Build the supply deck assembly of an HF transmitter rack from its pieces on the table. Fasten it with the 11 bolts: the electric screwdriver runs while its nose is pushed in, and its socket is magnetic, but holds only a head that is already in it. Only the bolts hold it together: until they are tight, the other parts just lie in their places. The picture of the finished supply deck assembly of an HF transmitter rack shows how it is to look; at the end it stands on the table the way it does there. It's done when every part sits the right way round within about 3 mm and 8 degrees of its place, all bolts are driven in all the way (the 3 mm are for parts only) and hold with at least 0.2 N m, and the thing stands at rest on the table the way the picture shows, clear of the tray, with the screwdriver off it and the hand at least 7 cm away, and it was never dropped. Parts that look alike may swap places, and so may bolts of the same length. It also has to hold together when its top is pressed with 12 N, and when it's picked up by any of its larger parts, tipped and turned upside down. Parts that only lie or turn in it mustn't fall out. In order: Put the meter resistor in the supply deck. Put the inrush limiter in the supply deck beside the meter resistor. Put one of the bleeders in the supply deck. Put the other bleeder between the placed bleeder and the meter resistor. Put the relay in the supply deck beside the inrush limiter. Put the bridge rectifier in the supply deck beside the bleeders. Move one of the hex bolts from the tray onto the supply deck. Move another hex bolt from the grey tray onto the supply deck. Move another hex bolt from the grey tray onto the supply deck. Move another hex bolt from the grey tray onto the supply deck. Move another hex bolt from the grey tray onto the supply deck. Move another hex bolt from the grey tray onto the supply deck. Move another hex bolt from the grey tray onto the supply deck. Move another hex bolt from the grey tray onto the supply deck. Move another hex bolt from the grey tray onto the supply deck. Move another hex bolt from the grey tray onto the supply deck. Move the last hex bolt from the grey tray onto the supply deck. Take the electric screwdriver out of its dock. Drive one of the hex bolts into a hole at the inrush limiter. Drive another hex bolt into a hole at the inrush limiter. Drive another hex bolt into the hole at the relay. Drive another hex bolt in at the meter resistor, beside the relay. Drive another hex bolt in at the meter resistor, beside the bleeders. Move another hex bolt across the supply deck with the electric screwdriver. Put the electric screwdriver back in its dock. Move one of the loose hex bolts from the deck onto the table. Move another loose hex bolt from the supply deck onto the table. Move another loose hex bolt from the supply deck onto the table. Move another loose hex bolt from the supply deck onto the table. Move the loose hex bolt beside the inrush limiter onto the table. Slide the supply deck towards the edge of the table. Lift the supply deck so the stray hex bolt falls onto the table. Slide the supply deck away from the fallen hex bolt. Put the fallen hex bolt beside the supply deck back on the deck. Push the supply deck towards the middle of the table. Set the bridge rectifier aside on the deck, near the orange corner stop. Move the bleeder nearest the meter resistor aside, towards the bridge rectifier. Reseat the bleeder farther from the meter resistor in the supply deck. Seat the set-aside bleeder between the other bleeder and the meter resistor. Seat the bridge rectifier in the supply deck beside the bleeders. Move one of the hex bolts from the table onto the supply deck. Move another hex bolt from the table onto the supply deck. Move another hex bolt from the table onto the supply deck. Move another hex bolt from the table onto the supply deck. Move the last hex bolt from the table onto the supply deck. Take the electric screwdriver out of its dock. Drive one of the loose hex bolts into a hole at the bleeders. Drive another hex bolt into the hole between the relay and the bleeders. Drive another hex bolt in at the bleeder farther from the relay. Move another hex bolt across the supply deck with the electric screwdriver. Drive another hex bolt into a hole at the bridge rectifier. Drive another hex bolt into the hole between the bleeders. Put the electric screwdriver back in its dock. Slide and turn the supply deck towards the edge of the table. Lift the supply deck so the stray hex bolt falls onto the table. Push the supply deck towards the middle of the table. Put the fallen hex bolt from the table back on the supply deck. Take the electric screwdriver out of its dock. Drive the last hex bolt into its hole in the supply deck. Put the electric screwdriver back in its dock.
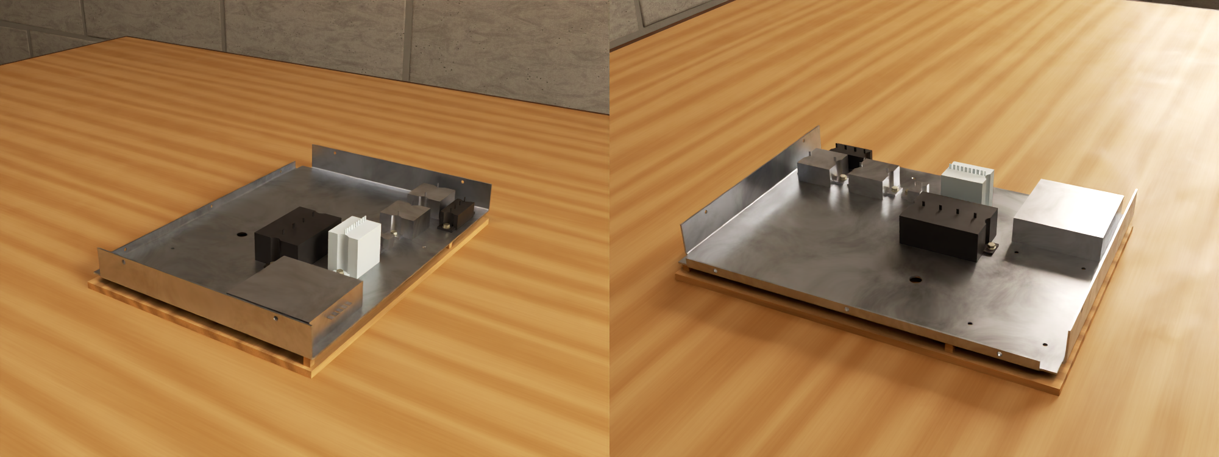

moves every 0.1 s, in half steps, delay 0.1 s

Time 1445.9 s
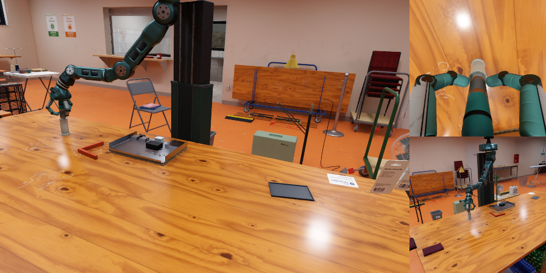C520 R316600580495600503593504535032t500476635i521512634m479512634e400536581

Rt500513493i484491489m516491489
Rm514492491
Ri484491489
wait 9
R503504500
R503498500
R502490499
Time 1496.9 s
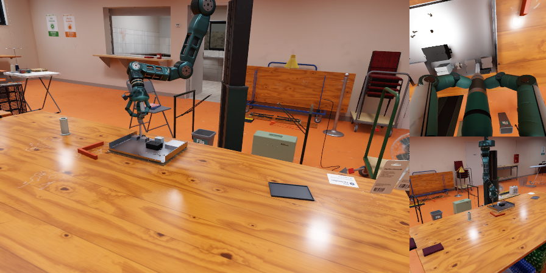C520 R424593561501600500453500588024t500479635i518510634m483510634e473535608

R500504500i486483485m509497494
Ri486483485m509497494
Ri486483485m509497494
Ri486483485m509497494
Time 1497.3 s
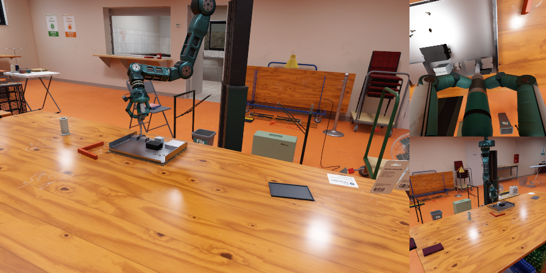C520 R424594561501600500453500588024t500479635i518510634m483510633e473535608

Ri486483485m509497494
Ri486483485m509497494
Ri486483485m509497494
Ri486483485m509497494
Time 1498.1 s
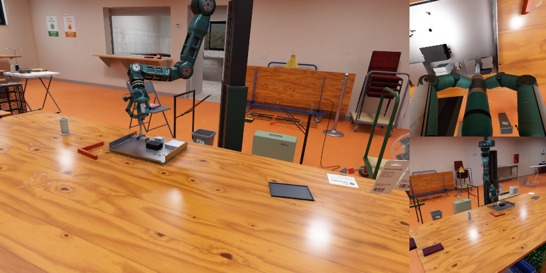C520 R424594561501600500453500588024t500479635i518510634m483510633e474535608

Ri486483485m509497494
R503498500i486483485m509497494
Ri486483485m509497494
R503498497i486483486m509497494
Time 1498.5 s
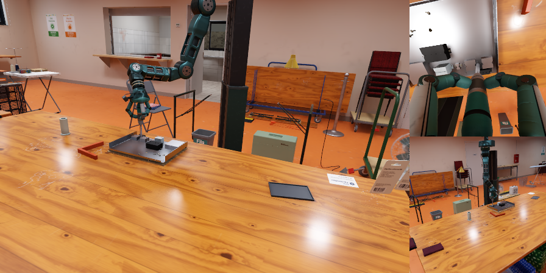C520 R424594561501600500453500588024t500479635i518510634m483510633e474535608

R503498497i486483486m509497494
R504498499i486483486m509497494
R504498499i486483486m509497494
Ri486483486m509497494
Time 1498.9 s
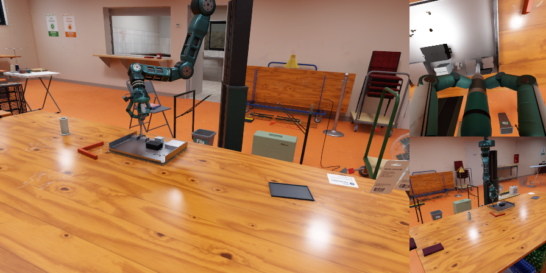C520 R425594561500600500453500588024t500479635i518510634m483510633e474535608

Ri486483486m509497494
Ri486483486m509497494
Ri486483486m509497494
R501500502i486483486m509497494
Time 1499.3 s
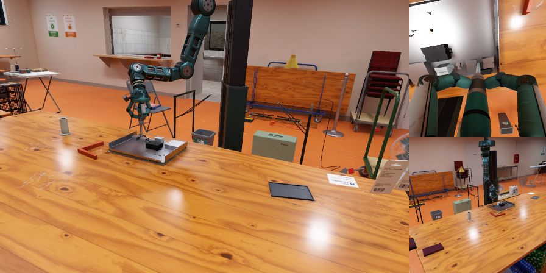C520 R425594561500600500453500588024t500479635i518510634m483510634e474536608

R498502501i486483486m509497494
Ri486483486m509497494
Ri486483487m509497494
R500502500i486483487m509497494
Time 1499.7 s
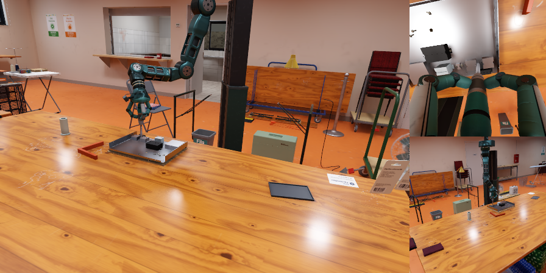C520 R425594561500600500453500588024t500479635i518510634m483510633e474535608

R500504500i486483487m509497494
Ri486483487m509497494
Ri486483487m509497494
R500502500i486483487m509497494
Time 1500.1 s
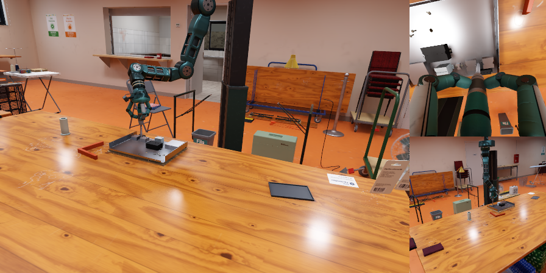C520 R425594561500600500453500588024t500479635i518510634m483510633e474535608

Ri486483487m509497494
Ri486483487m509497494
Ri486483487m509497494
R498500501i486483487m509497494
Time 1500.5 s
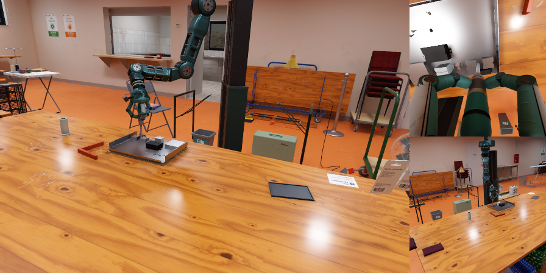C520 R425594561500600500453500588024t500479635i518510634m483510633e474535608

R498494504499500498500i486483487m509497494
R497494503499500496500i486483486m509497494
R496498501498500494500i486483486m509497494
Rt501513490i486483486m509497494
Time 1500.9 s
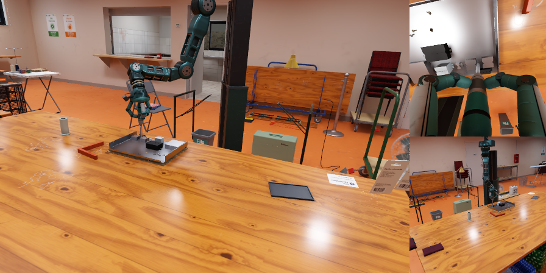C520 R425594561502600499453501588024t500479635i518510634m483510633e473535608

Ri486483486m509497494
R502498499i486483486m510497494
R503498497i486483486m510497494
Ri486483486m510497494
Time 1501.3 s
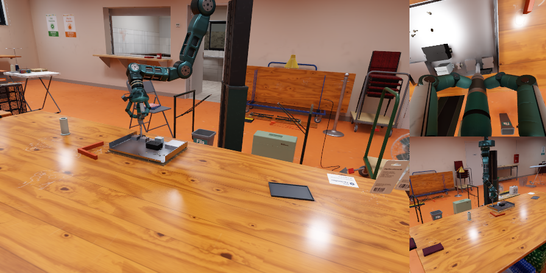C520 R424594561503600499453503588024t500479635i518510634m483510633e472535608

R504500502i486483487m510497494
R501500502i486483487m510497494
R500500500i486483487m510496494
Ri486483486m510496493
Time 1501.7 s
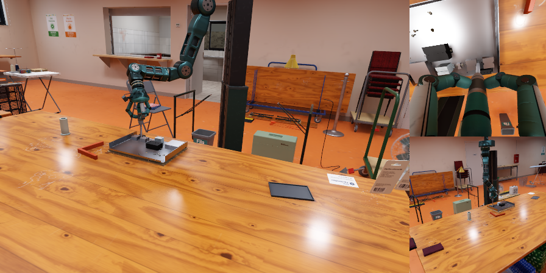C520 R424594561503600499453503588024t500479635i518510634m483510634e473535608

Ri486483486m510496493
Ri486483486m510496493
R497498500i486483487m510496494
Ri486483487m510496494
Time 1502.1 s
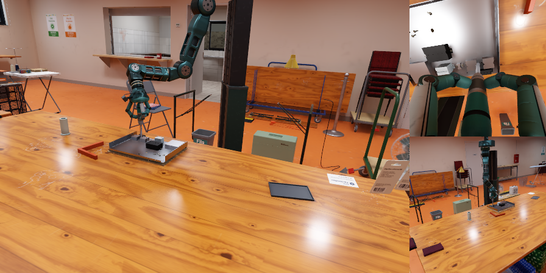C520 R424594561503600499453503588024t500479635i518510634m483510634e473535608

R500500500501500502500i486483486m510496493
R504502499501500504500i486483486m510496494
R506502498501500504500i486483486m510496494
R504500499503500503500i486483486m510496494
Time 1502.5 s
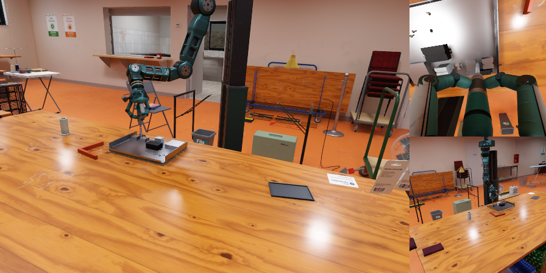C520 R424595561502600499453502588024t500479635i518510634m483510634e473535608

R503498500501500502500i486483486m510496494
Ri486483486m510496494
Ri486483486m510496494
Ri486483486m510496494
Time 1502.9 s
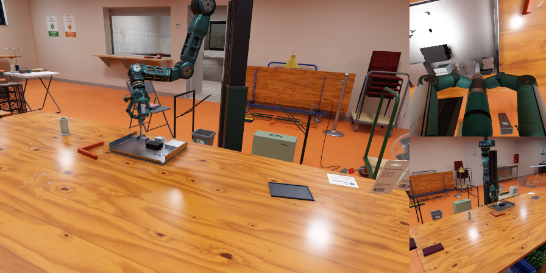C520 R425595561500600500453500588024t500479635i518510634m483510634e474535608

R500498500i486483486m510496494
Ri486483486m510496494
Ri486483486m510496493
R500496500i486483486m510496494
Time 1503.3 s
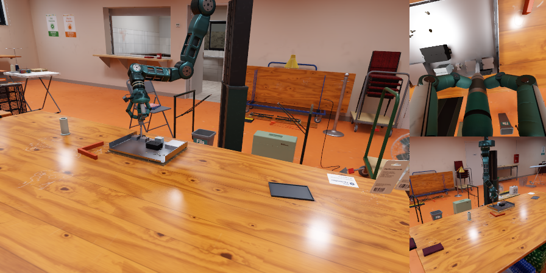C520 R425595561500600500453500588024t500479635i518510634m483510634e474535608

R498496501i486483486m510496494
Ri486483486m510496494
R497498500i486483486m510496494
R500498497i486483486m510496494
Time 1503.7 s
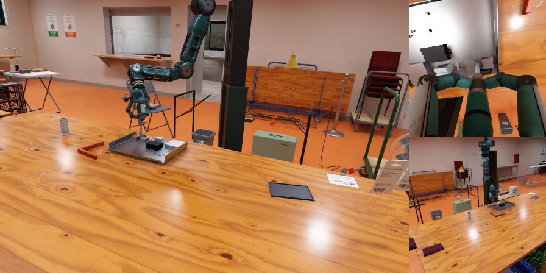C520 R424594561500600500453500588024t500479634i518510634m483510634e474535608

R502500496i486483486m510496494
R504500499i486483486m510496494
R505498503i486483486m510496494
R504498507i486483486m510496494
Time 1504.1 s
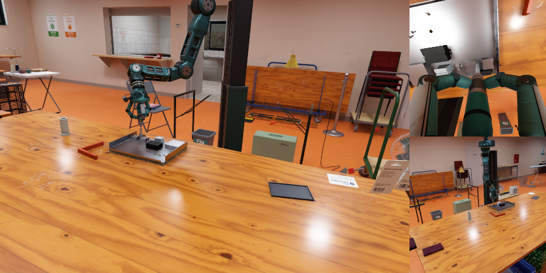C520 R425595560500600500453500588024t500479635i518510634m483510634e474535607

R499498506i486483486m510496493
R496498501i486483486m510496493
R497498497i486483486m510496493
Ri486483486m510496493
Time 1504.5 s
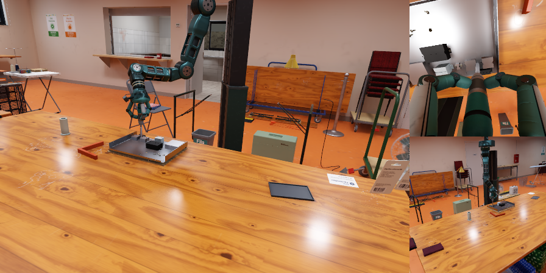C520 R425595561500600500453500588024t500479634i518510634m483510634e474535608

R502500499t501513491i486483486m510496493
Ri486483486m510496493
Ri486483486m510496493
Ri486483486m510496493
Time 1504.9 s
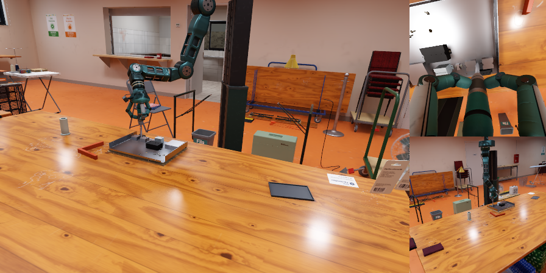C520 R425595561500600500453500588024t500479635i518510634m483510634e474535608

Ri486483486m510496493
Ri486483486m510496493
Ri486483486m510496493
Ri486483486m510496493
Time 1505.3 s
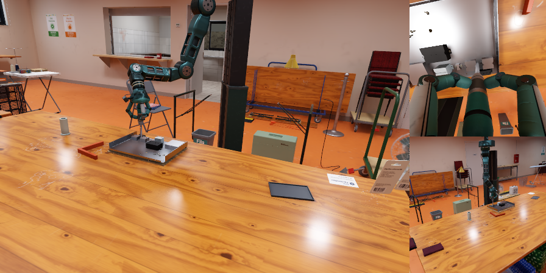C520 R425595561500600500453500588024t500479635i518510634m483510634e474535608

Ri486483486m510496493
Ri486483486m510496493
Ri486483486m510496493
Ri486483486m510496493
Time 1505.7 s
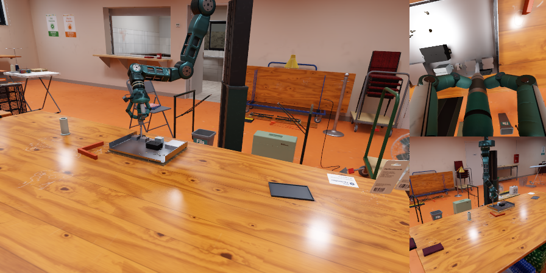C520 R425595561500600500453500588024t500479635i518510634m483510634e474535608

Ri486483486m510496493
Ri486483486m510496493
Ri486483486m510496493
Ri486483486m510496493
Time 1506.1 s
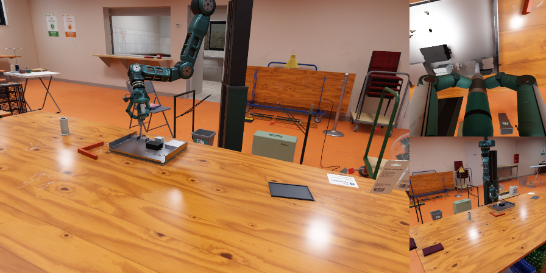C520 R425595561500600500453500588024t500479635i518510634m483510634e474535608

Ri486483486m510496493
Ri486483486m510496493
Ri486483486m510496493
Ri486483486m510496493
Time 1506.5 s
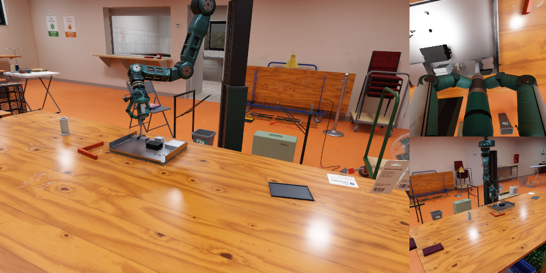C520 R425595561500600500453500588024t500479635i518510634m483510634e474535608

Ri486483486m510496493
Ri486483486m510496493
Ri486483486m510496493
Ri486483486m510496493
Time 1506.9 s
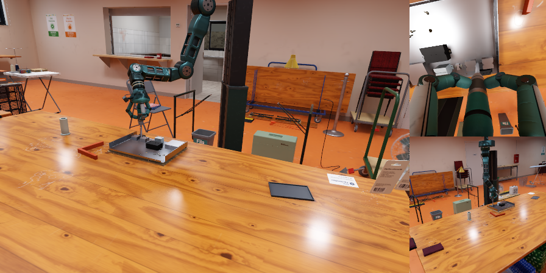C520 R425595561500600500453500588024t500479635i518510634m483510634e474535608

Ri486483486m510496493
Ri486483486m510496493
Ri486483486m510496493
Ri486483486m510496493
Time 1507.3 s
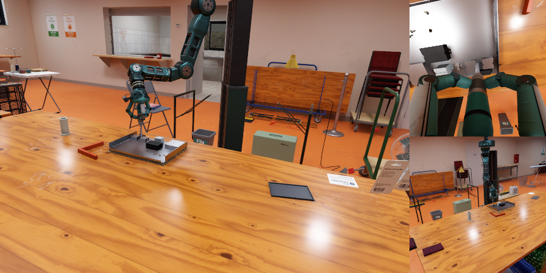C520 R425595561500600500453500588024t500479635i518510634m483510634e474535608

Ri486483486m510496493
Ri486483486m510496493
Ri486483486m510496493
Ri486483486m510496493
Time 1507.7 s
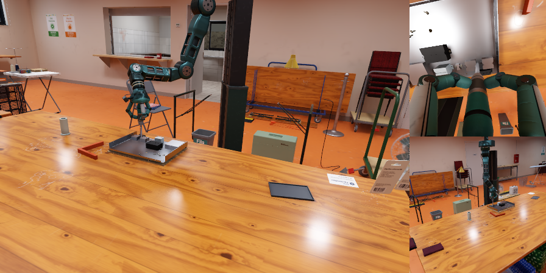C520 R425595561500600500453500588024t500479635i518510634m483510634e474535608

Ri486483486m510496493
Ri486483486m510496493
Ri486483486m510496493
Ri486483486m510496493
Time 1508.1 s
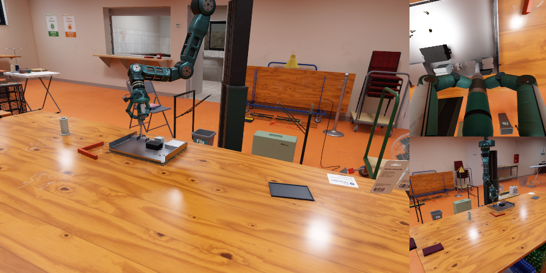C520 R425595561500600500453500588024t500479635i518510634m483510634e474535608

Ri486483486m510496493
Ri486483486m510496493
Ri486483486m510496493
Ri486483486m510496493
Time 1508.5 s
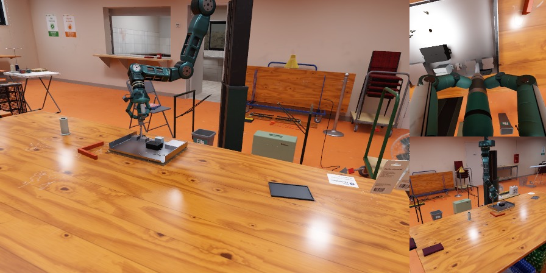C520 R425595561500600500453500588024t500479635i518510634m483510634e474535608

Ri486483486m510496493
Ri486483486m510496493
Ri486483486m510496493
Ri486483486m510496493
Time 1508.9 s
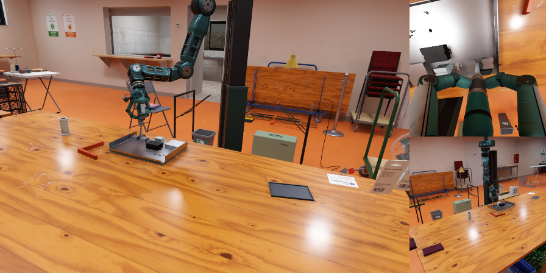C520 R425595561500600500453500588024t500479635i518510634m483510634e474535608

Ri486483486m510496493
Ri486483486m510496493
Ri486483486m510496493
Ri486483486m510496493
